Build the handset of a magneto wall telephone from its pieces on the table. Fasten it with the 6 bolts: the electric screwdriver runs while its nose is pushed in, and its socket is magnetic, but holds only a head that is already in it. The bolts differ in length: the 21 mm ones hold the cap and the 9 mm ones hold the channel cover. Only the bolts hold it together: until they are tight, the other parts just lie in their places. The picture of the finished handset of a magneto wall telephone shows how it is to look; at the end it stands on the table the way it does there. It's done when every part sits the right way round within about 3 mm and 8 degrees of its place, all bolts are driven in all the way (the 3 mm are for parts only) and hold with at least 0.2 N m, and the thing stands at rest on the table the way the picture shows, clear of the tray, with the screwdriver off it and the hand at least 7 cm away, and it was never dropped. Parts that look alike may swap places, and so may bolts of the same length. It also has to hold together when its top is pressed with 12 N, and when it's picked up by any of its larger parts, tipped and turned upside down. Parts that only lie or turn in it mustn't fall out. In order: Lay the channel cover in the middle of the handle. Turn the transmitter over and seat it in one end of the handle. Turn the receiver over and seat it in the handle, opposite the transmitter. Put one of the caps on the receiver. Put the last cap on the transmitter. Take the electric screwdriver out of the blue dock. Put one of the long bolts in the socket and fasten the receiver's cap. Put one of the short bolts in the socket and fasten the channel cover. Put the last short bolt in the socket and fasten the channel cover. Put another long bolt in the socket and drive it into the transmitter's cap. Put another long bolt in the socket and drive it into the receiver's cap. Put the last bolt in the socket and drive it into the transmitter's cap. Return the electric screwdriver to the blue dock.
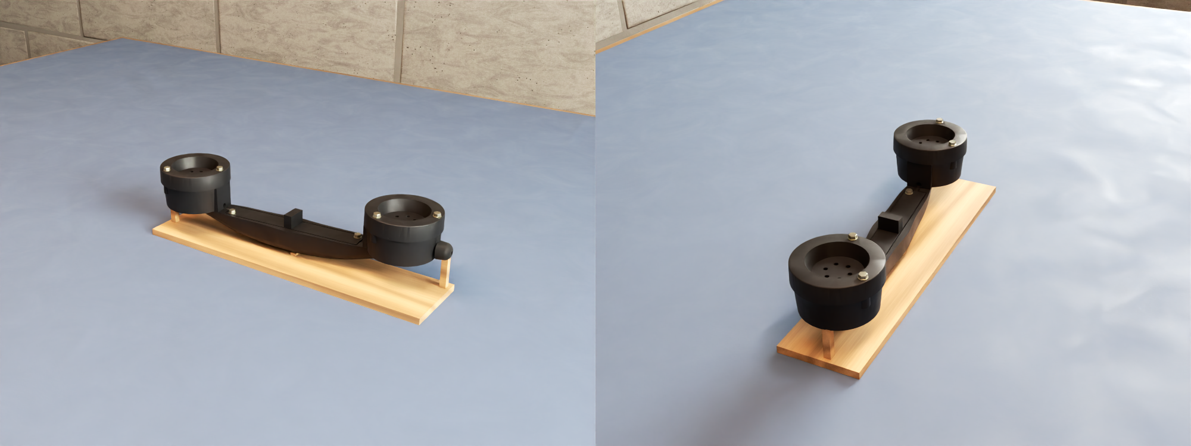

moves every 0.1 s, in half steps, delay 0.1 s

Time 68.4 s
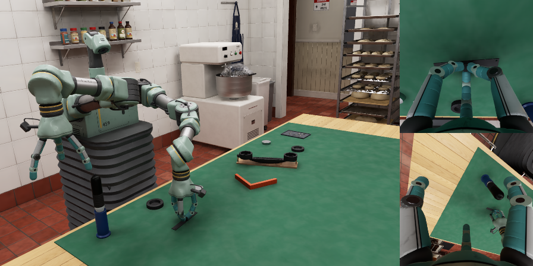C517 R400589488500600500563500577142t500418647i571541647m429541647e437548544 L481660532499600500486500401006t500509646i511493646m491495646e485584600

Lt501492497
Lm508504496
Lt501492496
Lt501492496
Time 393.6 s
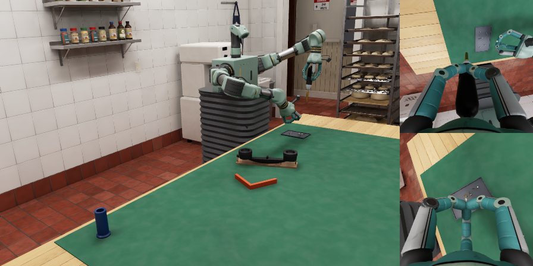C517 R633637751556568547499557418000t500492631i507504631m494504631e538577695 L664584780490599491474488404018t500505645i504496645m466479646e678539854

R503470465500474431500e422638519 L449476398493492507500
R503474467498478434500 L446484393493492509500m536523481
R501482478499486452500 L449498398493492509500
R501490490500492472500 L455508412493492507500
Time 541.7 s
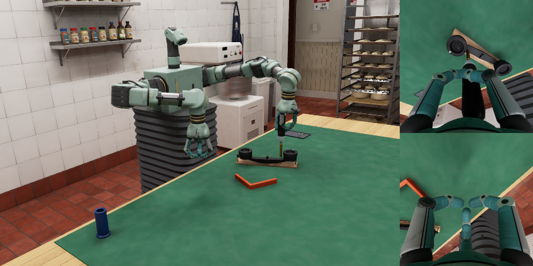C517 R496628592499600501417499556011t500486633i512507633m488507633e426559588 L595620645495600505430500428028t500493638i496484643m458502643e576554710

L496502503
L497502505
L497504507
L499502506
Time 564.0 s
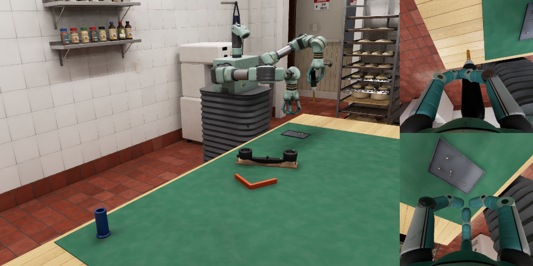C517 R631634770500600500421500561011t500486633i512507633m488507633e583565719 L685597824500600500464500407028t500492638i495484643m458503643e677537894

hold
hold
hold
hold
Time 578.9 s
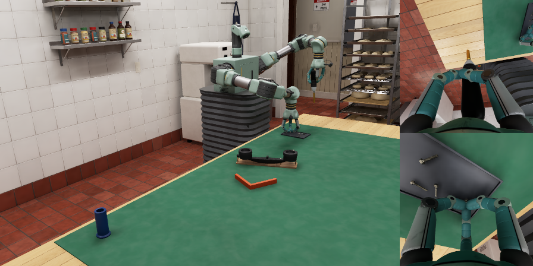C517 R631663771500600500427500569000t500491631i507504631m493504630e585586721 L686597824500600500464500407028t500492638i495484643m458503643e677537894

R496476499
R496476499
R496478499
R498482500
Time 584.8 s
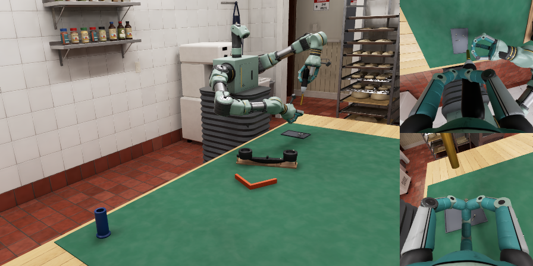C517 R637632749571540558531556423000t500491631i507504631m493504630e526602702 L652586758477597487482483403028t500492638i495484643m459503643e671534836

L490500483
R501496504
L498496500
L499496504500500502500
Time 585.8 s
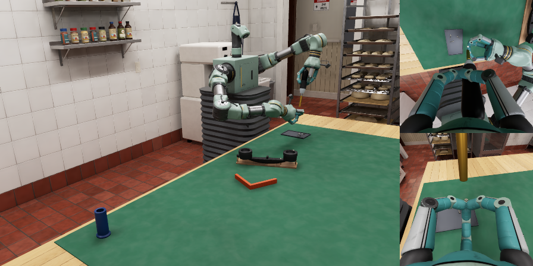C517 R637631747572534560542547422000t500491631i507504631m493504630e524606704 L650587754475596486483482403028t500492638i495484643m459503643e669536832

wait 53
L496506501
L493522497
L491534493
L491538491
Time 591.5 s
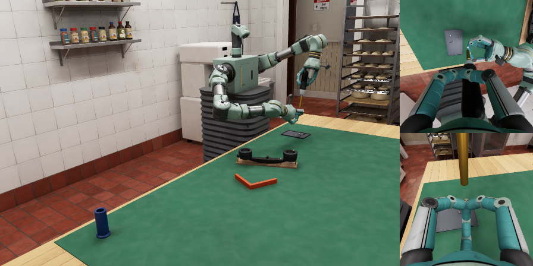C517 R637631747572534560542547422000t500491631i507504631m493504630e524606704 L649589753475596486483482403028t500492638i495484643m459503643e670537832

L493528495
L496514499
hold
R499494504
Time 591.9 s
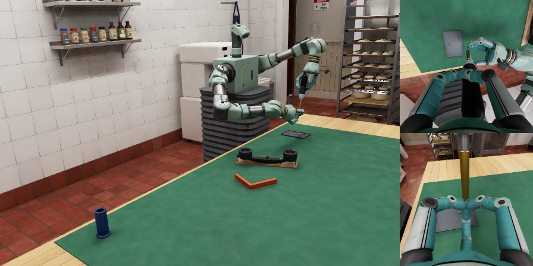C517 R637631747572534560541547422000t500491631i507504631m493504630e524606704 L648594752475596486483482403028t500492638i495484643m459503643e670540830

hold
L499496504
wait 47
L501496504
hold
L501498504
L499500504
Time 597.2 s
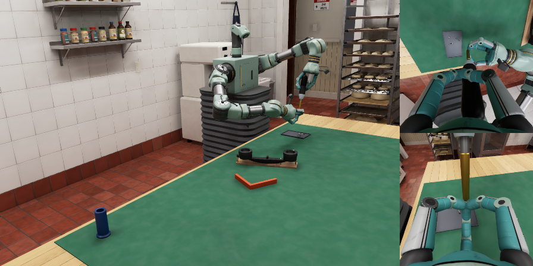C517 R637630747572534560542547422000t500491631i507504631m493504630e524606704 L648594752475596486483482403028t500492638i495484643m459503643e670540830

L499502504
L497502505
L499500504
hold
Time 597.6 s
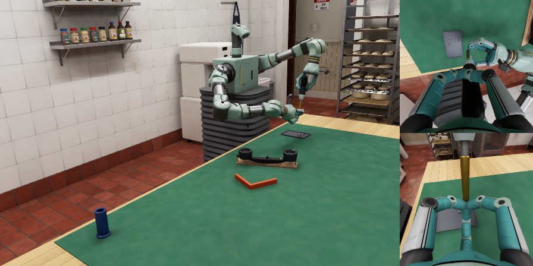C517 R637630747572534560542547422000t500491631i507504631m493504630e524606704 L648595752475596486483482403028t500492638i495484643m459503643e670541830

hold
hold
hold
hold
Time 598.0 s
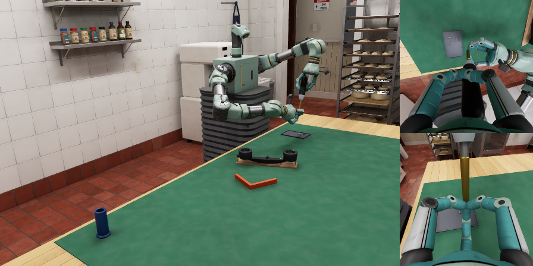C517 R637631747572534560542547422000t500491631i507504631m493504630e524606704 L648595752475596486483482403029t500492638i495484643m459503643e670541830

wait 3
L498496502498510498500
L498494498495522497500
L495492497493534495500
L495490495493542493500
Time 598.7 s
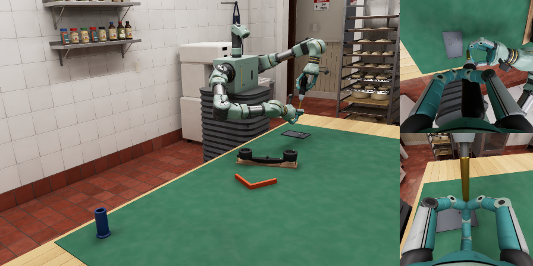C517 R637631747572534560542547422000t500491631i507504631m493504630e524606704 L648595751476596486479481404029t500492638i495484643m459503643e670541830

L493492495491544491500
L493496495491546491500
L492498497491546491500
L493496497493544493500
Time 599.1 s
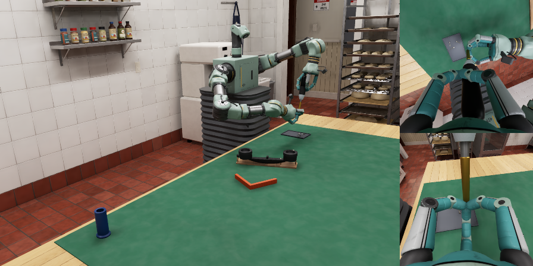C517 R637630747572534560542547422000t500491631i507504631m493504630e524606704 L647595750477597488455478413028t500492638i495484643m459503643e669540828

L496494501498520498500
L503492504503490504500
L505492509505464507500
L508494511507454507500
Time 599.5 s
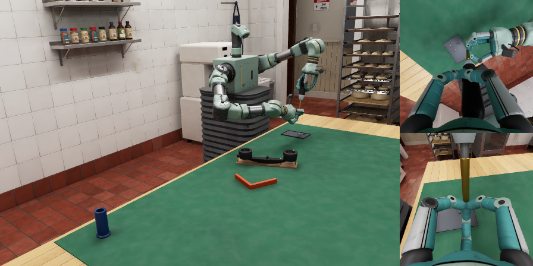C517 R637630747572534560542547422000t500491631i507504631m493504630e524606704 L647594749477597489442478422029t500492638i495484643m459503643e668540826

R501498504 L506498513507452509500
L504498512509454509500
L502500512509454509500
L502498512509454509500
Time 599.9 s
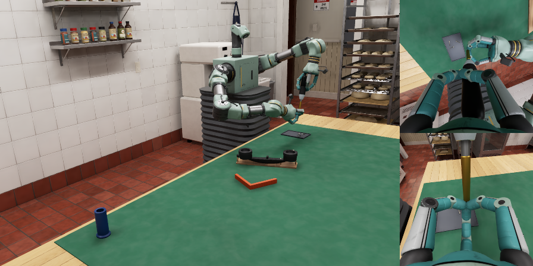C517 R637631747572534560542547422000t500491631i507504631m493504630e524606704 L648594751476596487466479408029t500492638i495484643m459503643e669540828

L502498512507454507500e506500511
L502496514507454509500
L502498514507454507500
L502498514509454509500
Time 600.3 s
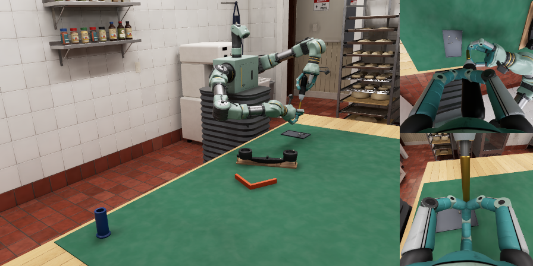C517 R637631747572534560542547422000t500491631i507504631m493504630e524606704 L648595752475596485493483402028t500492638i495484643m459503643e671540831

L500498514509454509500
L498498512509454509500
L496498513507454509500
L498498514507454509500
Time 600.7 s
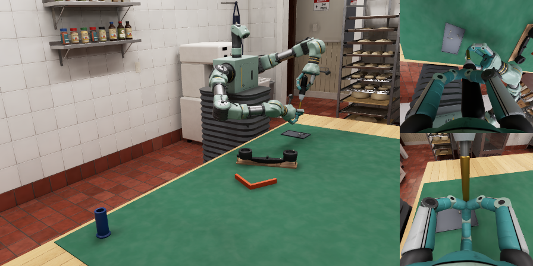C517 R637631747572534560542547422000t500491631i507504631m493504630e524606704 L648595753475595484520489403028t500492638i495484643m459503643e672540833

L498496514507454509500
L498496514507454509500
L498496512509454509500
L496496513509454509500
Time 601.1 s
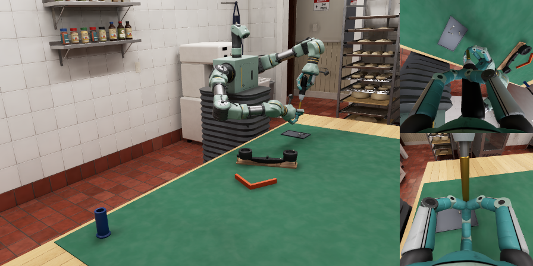C517 R637631747572534560542547422000t500491631i507504631m493504630e524606704 L648595755475595481546495411028t500492638i495484643m459503643e673541836

L495498511509454507500
L494498511507454507500
L494498511507454507500
L494496511507454509500
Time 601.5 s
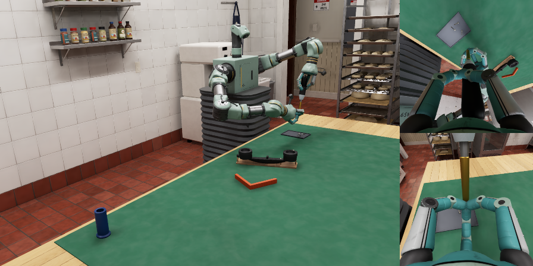C517 R637631747572534560542547422000t500491631i507504631m493504630e524606704 L647596756476595480568502426028t500492638i495484643m459503643e674540838

L494496511507454509500
L493496509507456509500
L493494509505468505500
L497490508503482504500
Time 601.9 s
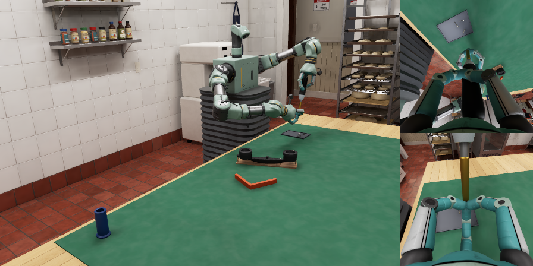C517 R637631747572534560542547422000t500491631i507504631m493504630e524606704 L646596758477595478585508447028t500492638i495484643m459503643e675540840

L499486508
L501482506
L503478506500500500500
L503476506
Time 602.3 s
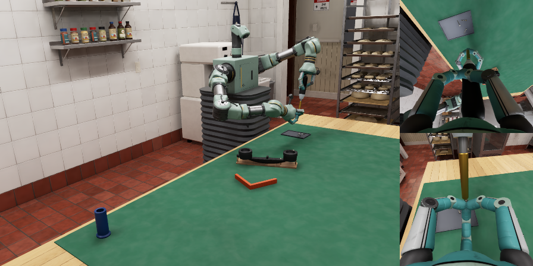C517 R637631747572534560542547422000t500491631i507504631m493504630e524606704 L646595758477595478588510454028t500492638i495484643m459503643e675539840

L503480506
hold
hold
hold
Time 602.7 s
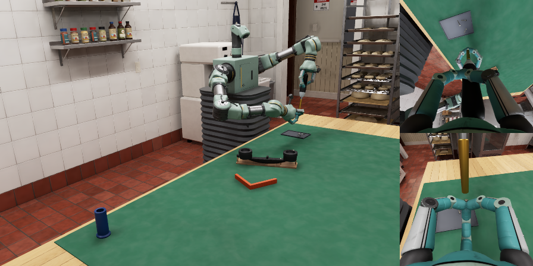C517 R637631747572534560542547422000t500491631i507504631m493504630e524606704 L647592759478595478588510454028t500492638i495484643m459503643e674538841

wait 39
L496502501
L494514499
L492518497
L496514499
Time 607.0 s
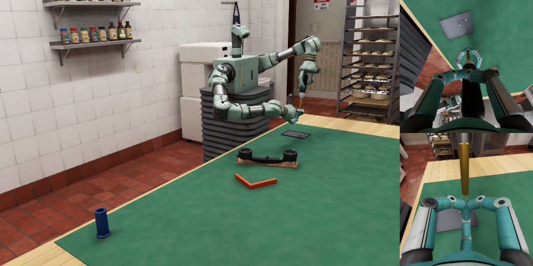C517 R637631747572534560542547422000t500491631i507504631m493504630e524606704 L646593758478595478588510454028t500492638i495484643m459503643e674538840

L496506501
L498504500
L496502503
hold
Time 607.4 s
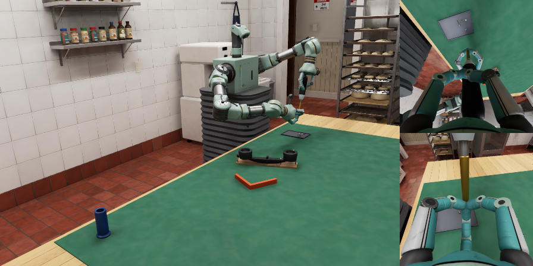C517 R637631747572534560542547422000t500491631i507504631m493504630e524606704 L646596757478595478588510454028t500492638i495484643m459503643e674540839

hold
hold
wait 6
L498498502
L498500502
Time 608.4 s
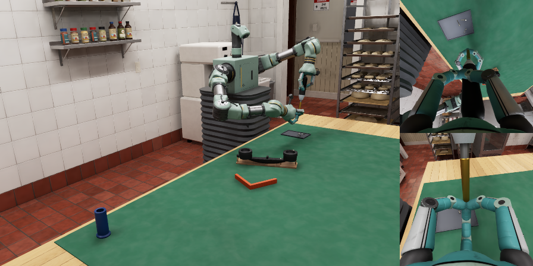C517 R637631747572534560542547422000t500491631i507504631m493504630e524606704 L646596757478595478588510454028t500492638i495484643m459503643e675540839

hold
hold
Ri498498499
hold
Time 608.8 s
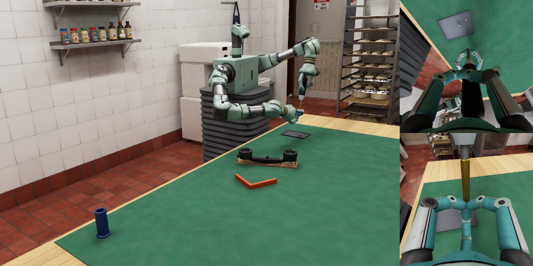C517 R637631747572534560541547422000t500491631i507504631m493504630e524606704 L646596757478595478588510454028t500492638i495484643m459503643e675540839

L499498504
Rt500502500
hold
hold
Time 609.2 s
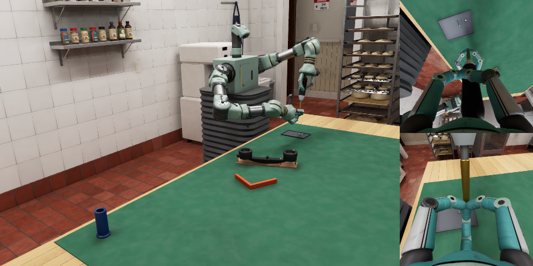C517 R637631747572534560542547422000t500492631i507504631m493504630e524606704 L646596757478595478588510454029t500492637i495484643m459503643e675540839

Ri497498498m503498499
Rt500502499
hold
L499498504
Ri497497498
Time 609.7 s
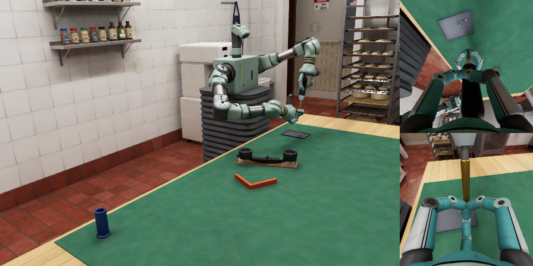C517 R637631747572534560542547422000t500492631i507505631m494503631e524606704 L646597757478595478588510454028t500492638i495484643m459503643e675540839

Rt500502499
hold
hold
hold
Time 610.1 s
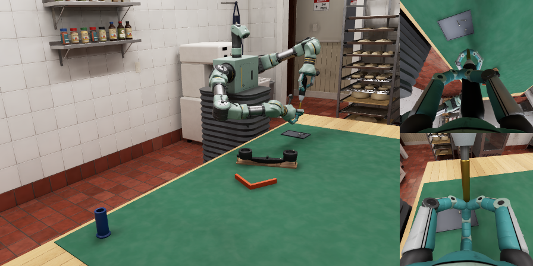C517 R637631747572534560542547422000t500492632i506505632m494503631e524606704 L646597758478595478588510454028t500492638i495484643m459503643e675540839

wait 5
L498498502
L498500502
Rm503499499
hold
Ri497496498
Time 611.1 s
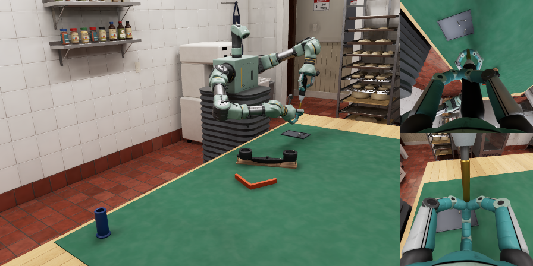C517 R637631747572534560542547422000t500492632i506505632m494503631e524606704 L646597757478595478588510454029t500492637i495484643m459503643e675540839

Rm503499498
hold
Rt500503498m503498498
Ri497496497
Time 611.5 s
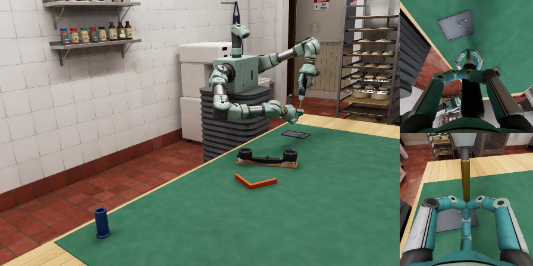C517 R637631747572534560542547422000t500492632i506505632m495503631e524606704 L646597757478595478588510454029t500492637i495484643m459503643e675540839

hold
hold
L496498503502490502500
L494498503505480503500
L493496505505468505500e496492499
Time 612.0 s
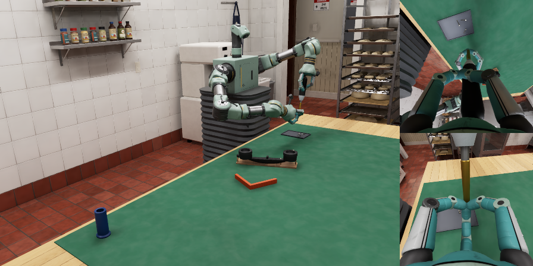C517 R637631747573534560542547422000t500493632i506505632m495503631e524606704 L646597757478595478589510455029t500492637i495484643m459503643e675540839

L491496507507460507500
L491498507507456509500
L489502506509454509500
L491502505509454509500
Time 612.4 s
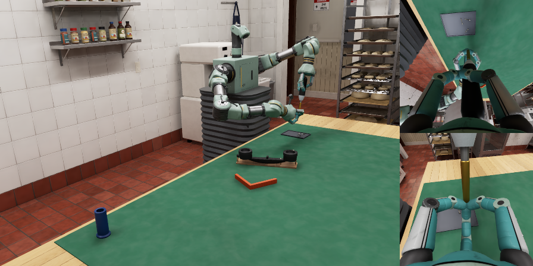C517 R637631747573534560542547422000t500493632i506505632m495503631e524606704 L644597758479595477596515475029t500492637i495484643m459503643e674539840

Rt500503499i496497498 L491502505509456507500
L497498505505478503500
Rt500503498i496496497m504498497 L503496504498508498500
Rt500503497m505497496 L508496501493532495500
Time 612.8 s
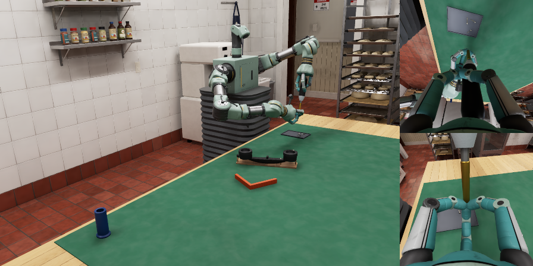C517 R637631747572534560542547422000t500493632i506505632m494503632e524606704 L643597758481595476598520500029t500492637i495484643m459503643e674538840

Rt500504497i495495495m506497496 L508496501491544493500
L508498501491546491500
Ri495496496m505497497 L506500499491546491500
Rt500503498i496496497m504498497 L506500499491546491500
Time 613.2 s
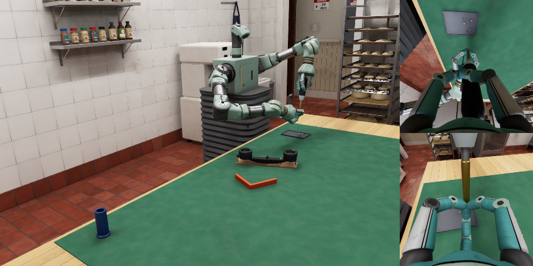C517 R637631747573534560542547422000t500493632i506505632m494503632e524606704 L645597758479595476596516479029t500492637i495484643m459503643e674539840

L506500499493546491500
L506500499491548491500
L506498497491548491500
L505498495491546493500
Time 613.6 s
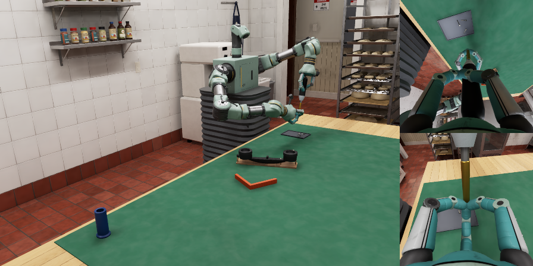C517 R637631747572534560542547422000t500493632i506505632m494503632e524606704 L646597757478595478588510453029t500492637i495484643m459503643e675540839

L503496495491546491500
L503496493491546491500
L503496493491546491500
L503498493491546493500
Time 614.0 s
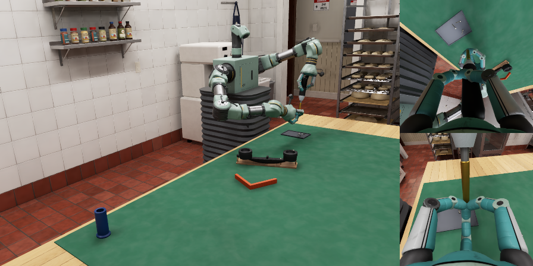C517 R637631747573534560541547422000t500493632i505505632m494503632e524606704 L647597756476595479572503431029t500492637i495484643m459503643e674541838

L503498495491546493500
L501498496491546493500
L501496496491546491500
L501496494491546491500
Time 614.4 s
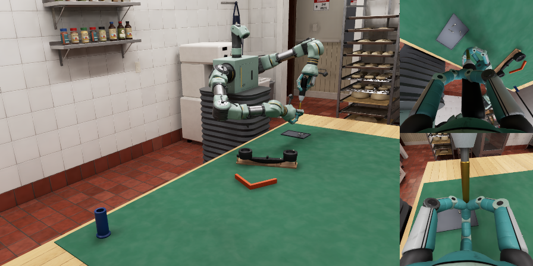C517 R637631747572534560541547422000t500493632i505505632m494503632e524606704 L648597755475595481551496414029t500492637i495484643m459503643e674541836

L499496494491546491500
L499496494491546493500
L499498494491546493500
L499498494491546493500
